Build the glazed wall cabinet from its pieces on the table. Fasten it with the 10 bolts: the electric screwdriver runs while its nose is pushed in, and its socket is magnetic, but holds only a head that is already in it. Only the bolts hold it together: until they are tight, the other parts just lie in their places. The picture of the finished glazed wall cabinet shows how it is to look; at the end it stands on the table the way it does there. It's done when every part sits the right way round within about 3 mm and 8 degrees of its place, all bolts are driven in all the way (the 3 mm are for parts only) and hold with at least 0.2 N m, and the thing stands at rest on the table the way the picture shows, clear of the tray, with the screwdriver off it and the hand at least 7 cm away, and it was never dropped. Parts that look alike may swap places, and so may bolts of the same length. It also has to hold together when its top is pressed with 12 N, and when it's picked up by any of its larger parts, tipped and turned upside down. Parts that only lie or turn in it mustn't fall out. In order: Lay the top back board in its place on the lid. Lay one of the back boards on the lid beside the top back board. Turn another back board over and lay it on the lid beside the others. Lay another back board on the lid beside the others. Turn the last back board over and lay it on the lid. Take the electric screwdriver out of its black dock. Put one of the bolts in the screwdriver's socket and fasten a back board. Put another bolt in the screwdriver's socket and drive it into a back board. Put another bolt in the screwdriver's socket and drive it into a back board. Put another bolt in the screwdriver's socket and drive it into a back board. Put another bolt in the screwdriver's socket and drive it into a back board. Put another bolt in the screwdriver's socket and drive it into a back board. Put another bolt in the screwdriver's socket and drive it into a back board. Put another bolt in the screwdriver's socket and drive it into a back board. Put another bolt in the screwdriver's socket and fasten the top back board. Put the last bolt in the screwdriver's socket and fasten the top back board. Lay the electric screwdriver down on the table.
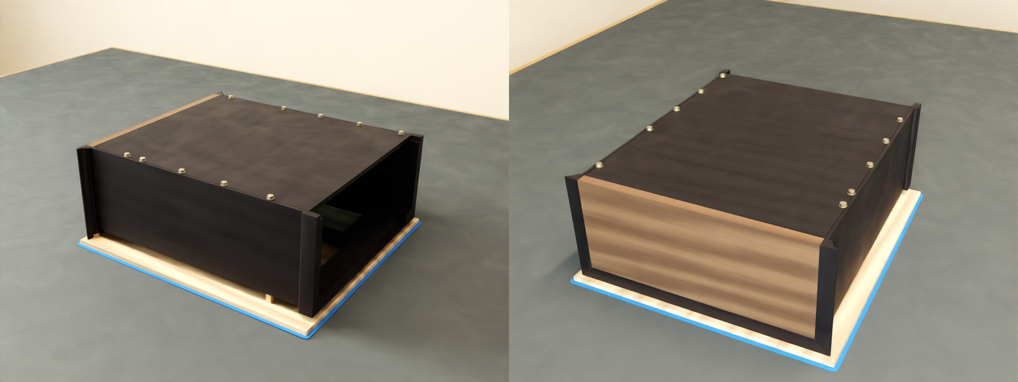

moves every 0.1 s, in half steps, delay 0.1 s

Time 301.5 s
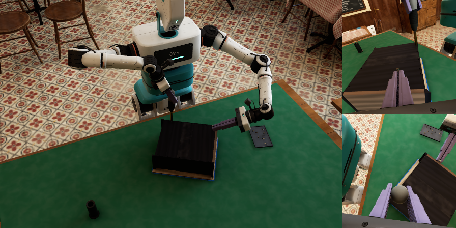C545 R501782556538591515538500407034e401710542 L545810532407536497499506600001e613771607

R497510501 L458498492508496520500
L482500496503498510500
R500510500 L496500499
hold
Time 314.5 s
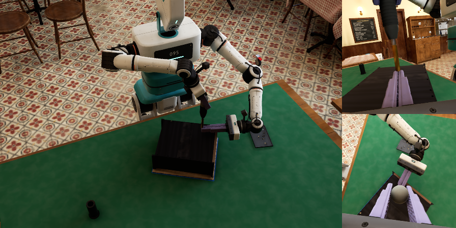C545 R538768531539591516538501407034e438707534 L534809530400505496496500600001e605784604

hold
hold
hold
L500498500499500502514
L500498500499500502509
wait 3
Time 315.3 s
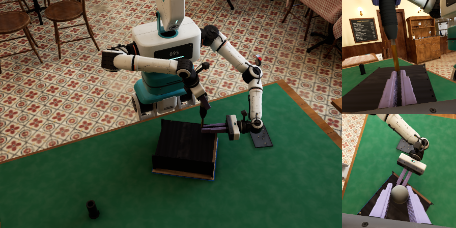C545 R538769530539591516538500407034e438707534 L534809530400504497496500600014e605784604

R499500502500500500500
R500500500 L502498501500500500500
L504498501
R500498500 L512498502
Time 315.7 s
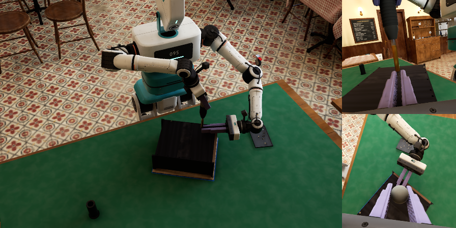C545 R538768531539591516538500407034e438706534 L534809530400504496496500600009e605784604

R500496500 L528498503
R499482497 L542500506504500495500
R495460496 L549508512514500484500
R488452492 L553512518526498473500
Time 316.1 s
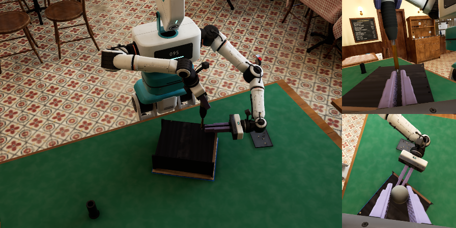C545 R538767530539591516538500407034e438706534 L540809531400506496496499600009e607783605

R471466486 L568514525536494462500
R452486473 L579512529543490455500
R434506463 L587510530544488452500e539424528
R422520455e436518495 L593510532542484451500
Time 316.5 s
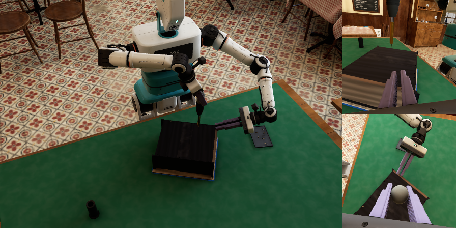C545 R532760527539591515538500407034e433705535 L555811536406533497488475596009e615771611

R417526451 L595512532540480450500
R413526451 L596514535538476450500
R409526452 L598512535536472449500
R407524450 L598510535533468448500
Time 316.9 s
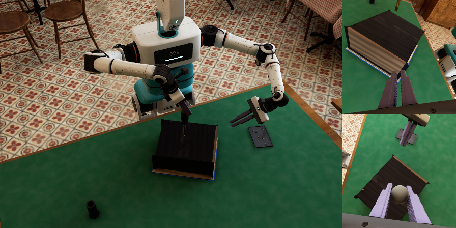C545 R514766516539591515538500407034e418710534 L576814543425567499460457581009e622757617

R412522449 L596510535528466448500
R420520450 L591516531525466451500
R430518457 L578530524520466454500
R446518467 L568546519516464453500
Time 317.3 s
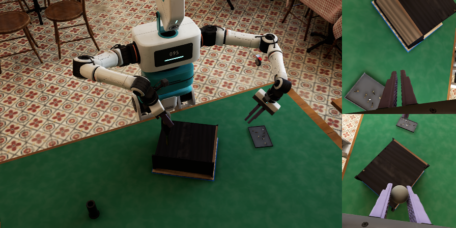C545 R494771505539591516538500407034e405717535 L597817551456590501426463556009e624748624

R466520482 L562560517514460452500
R485516495 L554568516509462455500e499496497
R496506501e499496504 L542566514505470461500
L528558510502480475500
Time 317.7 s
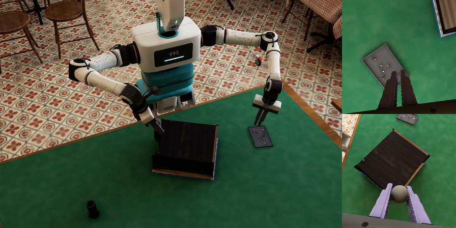C545 R486776500539591516538500407034e401721536 L611829555490599503405489529009e624747626

R500496500 L515554505501490490500
L508542503
L503520499
R500498500
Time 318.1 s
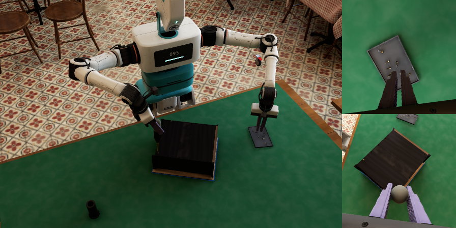C545 R485776500538591515538500407034e401720537 L615841556501600504402500519009e624749624

hold
hold
hold
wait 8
R496504501 L501506498500496500500
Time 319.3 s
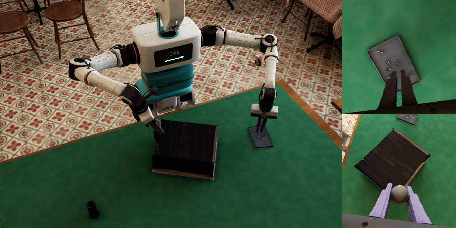C545 R485776500538591515538500407034e401720537 L615841556501600504402500519009e624749624

R490512503 L500516494500492500500
R490514503 L499522489501490498500
R495510503 L501520490499490497500
R497504501 L501516492498494499500
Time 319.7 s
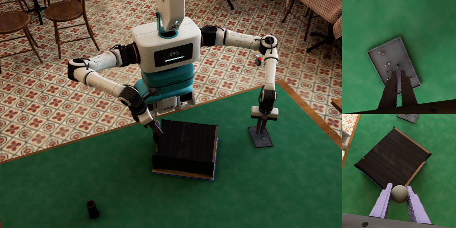C545 R484778501539591515538500407034e399721537 L615844554501600504401500514009e623751621

R498502499 L501514496
R498502499 L501510498
R498502499 L500508500
L499508502
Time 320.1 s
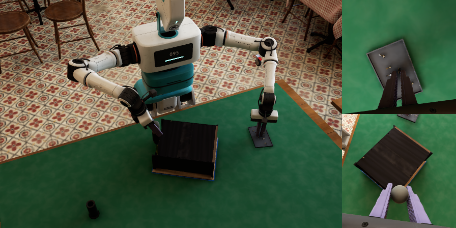C545 R484780501538591515538500407034e399722537 L615847553501600504401501512009e623752620

R498500499 L500508500
R497502501 L500506500
R497504501 L498506499
L497506501
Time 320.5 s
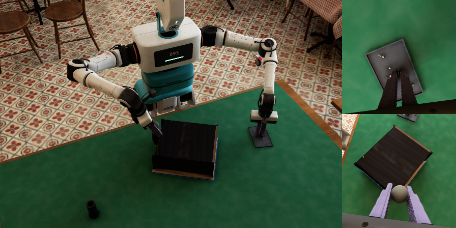C545 R483780501539591515538500407034e399722537 L615849553501600504401501512009e623753620

hold
R500500500
L499506502502500501491
hold
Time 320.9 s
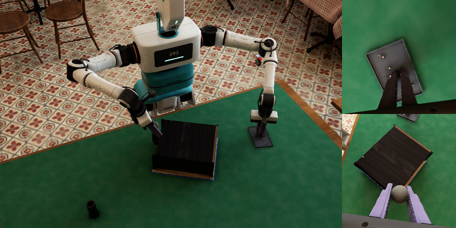C545 R483781501539591515538500407034e398723537 L615849553501600503401501512009e623753620

hold
hold
R500498500501500503500 L502506501500500500500
hold
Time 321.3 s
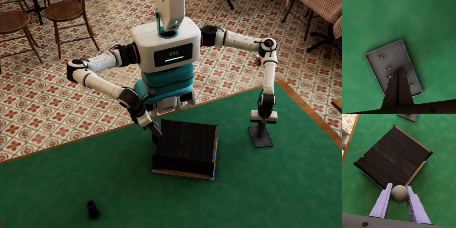C545 R483781501539591515538499407034e398723537 L615849553501600504401501512001e623753620

hold
hold
hold
hold
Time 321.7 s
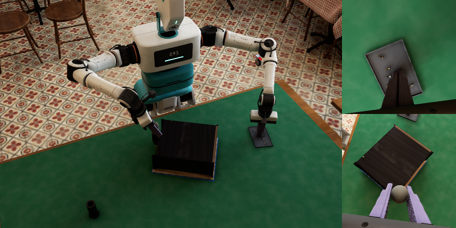C545 R483781501539591516538500407034e399723537 L615849553501600504401501512001e623753620

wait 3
R500502500 L499486502
R500506500 L497460501501502503500
R500508500 L485434495499516516500
R499510502 L469422492496530530500
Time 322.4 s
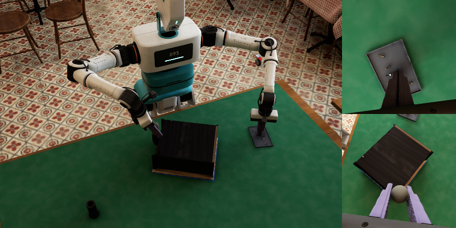C545 R483781501538591516538500407034e399723537 L615845553501600504401500512001e623751621

R500512500 L455416489493538540500
R499512497 L444410490492542544500
R501510498 L435418486487542544500e499490497
R503510499 L425434479483542545500
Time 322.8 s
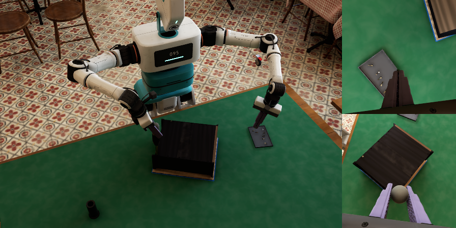C545 R483782501538591516538500407034e399723537 L605826551474597502411475539001e624749624

R502510501 L416454474479540544500
R499508504 L408468473474538544500
R497506503 L400476470473536543500
R494508500 L398486470471532543500
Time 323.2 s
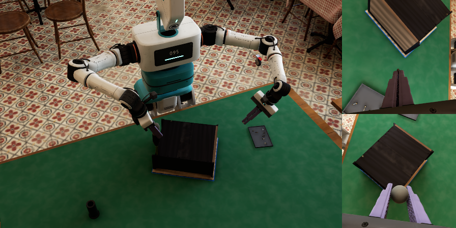C545 R484782501538591515538500407034e399722537 L587815546444583500440459569001e623751620

R497510497 L397492467466528543500
R499510496 L398494465462526542500e482546471
R503510499 L398494465461524542500
R504510501 L398492470461522542500
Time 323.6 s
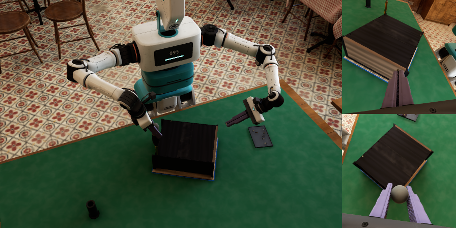C545 R483782500539591516538500407034e399722536 L564812539420560499472465589001e619760614

R501510503 L403490474461516542500
R497508501 L410490474462512538500
L426492477466508531500e474546478
L444494483476506521500
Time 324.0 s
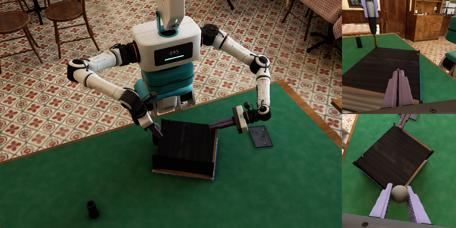C545 R483783501538591515538500407034e399722536 L542810533405532497493488599001e613773608

L470496490485502512500
R499508502
hold
R497510501
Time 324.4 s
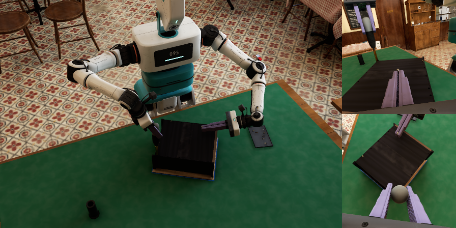C545 R483783501538591515538500407034e399723537 L534809530402521496496500600001e610778605

hold
hold
hold
hold
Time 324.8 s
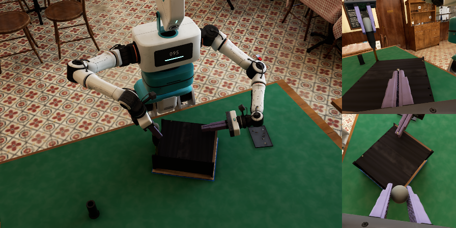C545 R483783501539591515538500407034e398723537 L534809531402521496496500600001e610778605

R500510500
hold
hold
hold
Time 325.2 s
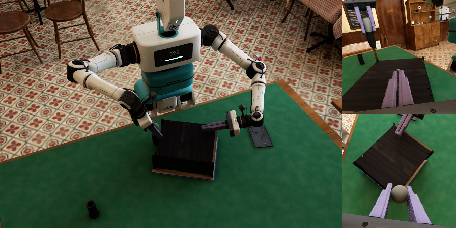C545 R483783501538591515538500407034e399723537 L535809531402521496496500600001e610778605

hold
hold
R499510502
hold
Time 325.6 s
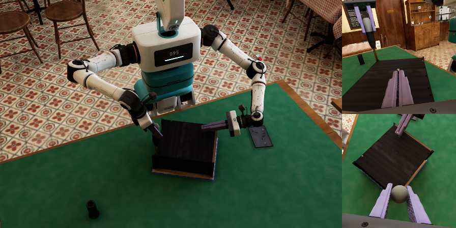C545 R483783501538591516538500407034e399723537 L535809531402521496496500600001e610778605

hold
hold
hold
hold
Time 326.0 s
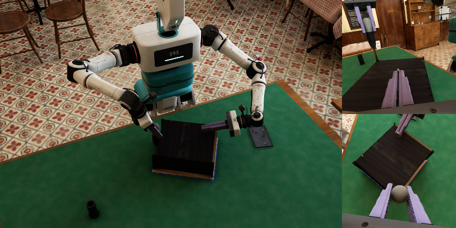C545 R483783501538591515538500407034e398723537 L535809531402521496496500600001e610778605

hold
hold
R500504500
R500498500
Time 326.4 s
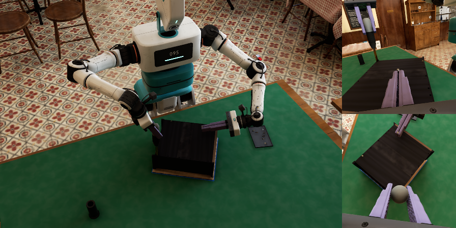C545 R483783501538591515538500407034e398723537 L535809531402521496496500600001e610778605

R500496500
hold
hold
hold
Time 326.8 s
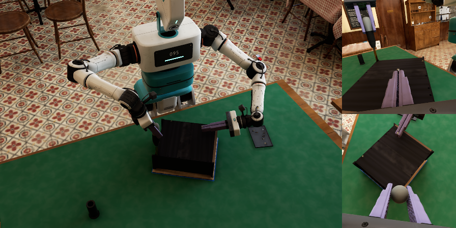C545 R483782501538591516538500407034e399723537 L535809530402521496496500600001e610778605

hold
hold
hold
R500498500
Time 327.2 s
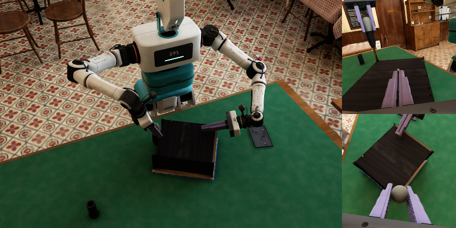C545 R483782501538591516538500407034e399723537 L535809530402521496496500600001e610778605

R498490499
R501478503
R506458506
R520454511
R538462519
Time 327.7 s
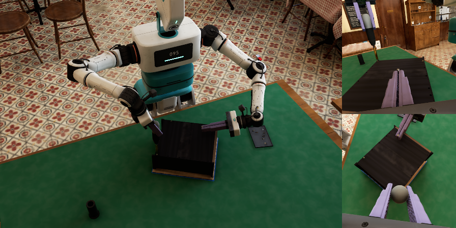C545 R484778501538591516538500407034e399721537 L534809530402521496496500600001e610778605

R559468531
R581470542
R591470550e553464495
R588470551 L500500500
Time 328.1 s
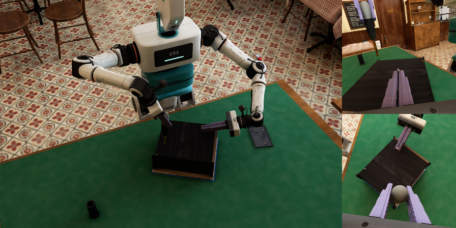C545 R497771508538591516538500407034e407716535 L534809530402521496496500600001e610778605

R583470547
R582472545
R582472545499500497500
R583470547
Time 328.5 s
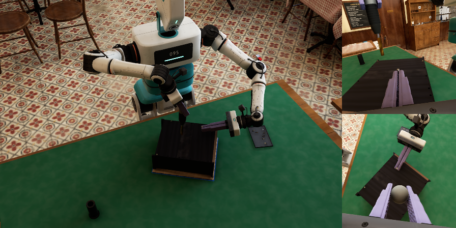C545 R516765519537591516538501407034e421709534 L534809530402521496496500600001e610778605

R579472548
R572478542
R557488530
R534504518
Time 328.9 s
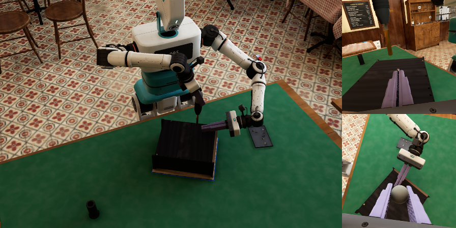C545 R533759529538591515538500407034e435704536 L535809530402521496496500600001e610778605

R512512508
R501506503
hold
hold
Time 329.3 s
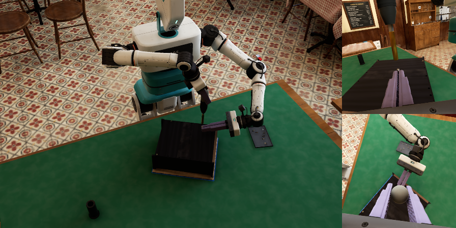C545 R538761531539591515538500407034e439704536 L534809530402521496496500600001e610778605

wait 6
R500500500
R500508500
R501518503
R501520503
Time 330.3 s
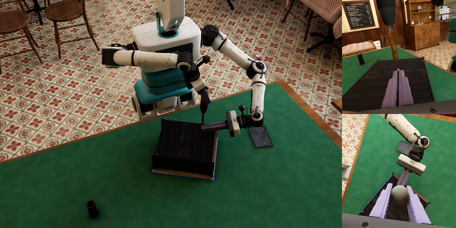C545 R538762531539591515538499407034e439704536 L535809530402521496496500600001e610778605

R500516500
R500510500
R500506500
R500504500
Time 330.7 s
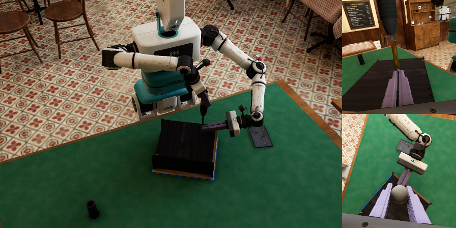C545 R538766531539591515538499407034e439705535 L534809530402521496496500600001e610778605

R499504502
R499504502
R500504500
R498504499
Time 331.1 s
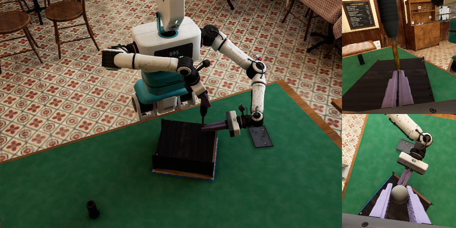C545 R538767531539591515538500407034e439706535 L534809530402521496496500600001e610778605

R498506499
R498508499
R498510499
R500510500 L500494500501500504500
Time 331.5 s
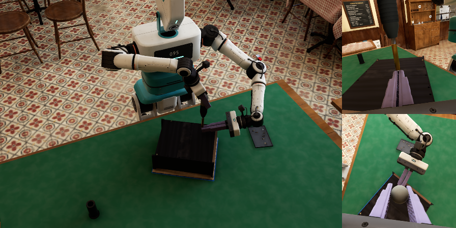C545 R538768531539591515538500407034e438706534 L535810530403522496496500600001e610778605

R499510502 L500494500499500508500
R499510502 L497494501497500514500
L496492501498502518500
L496494501499502521500
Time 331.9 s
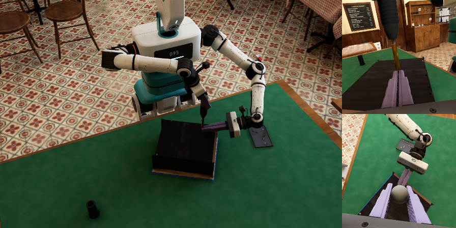C545 R538769532539591515538500407034e438706534 L535810531402517496496500600001e609780605

L497494501499500521500
L499496502499498515500
hold
R500500500
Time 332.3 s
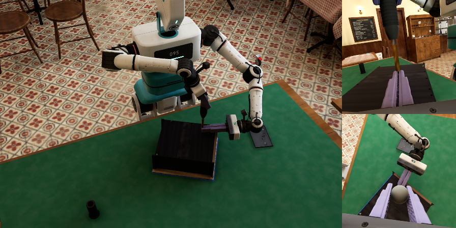C545 R538769532539591515538500407034e438706534 L534810531400505496496500600001e606784605

R500496500
R500496500
R500498500
hold
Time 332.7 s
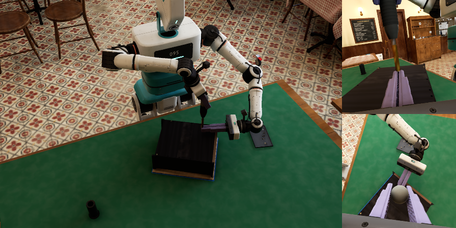C545 R538768532538591515538500407034e439706534 L534809531400504496496500600001e606785605

hold
hold
hold
hold
hold
R500498500
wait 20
L500500500500500500514
L500500500500500500512
hold
hold
hold
